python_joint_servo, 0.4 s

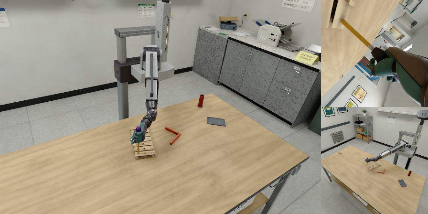R joints 29 74 178 -96 -28 7, 693 -507 930, -8 -99 -11, 98 -6 -20, 0, tips 36 64 102, 19 32 73, 5 29 74, -8 26 68, -20 28 66. Torso joints 675. Base. Camera 1592 -908 1815, -69 47 -55, 52 85 6
arm.servo_j([0.502, 1.284, 0.178, -1.668, -0.490, 0.129])
arm.gripper.move(0.000)
arm.move_thumb(0.036, 0.064, 0.102)
arm.move_index(0.019, 0.032, 0.073)
arm.move_middle(0.005, 0.029, 0.074)
arm.move_ring(-0.008, 0.026, 0.068)
arm.move_little(-0.020, 0.028, 0.066)
torso.move(0.675)
base.move(0.000, 0.000, 0.000)

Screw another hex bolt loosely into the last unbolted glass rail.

arm.servo_j([0.500, 1.285, 0.179, -1.662, -0.492, 0.123])
arm.move_thumb(0.032, 0.068, 0.101)
arm.move_index(0.021, 0.030, 0.068)
arm.move_ring(-0.008, 0.026, 0.063)
arm.move_little(-0.018, 0.029, 0.052)
